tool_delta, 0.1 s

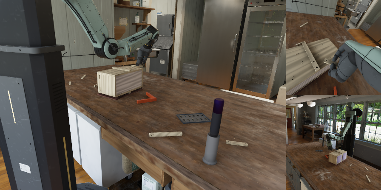R -35 235 1301, -32 95 -8, 2 9 100, 3, tips 23 39 129, 24 69 131, 8 54 76, -13 52 67. Base. Camera 425, 1 32 95, 100 -2 0

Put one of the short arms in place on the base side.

R505528498503500489497t501505498i500495497m500500500r500500500
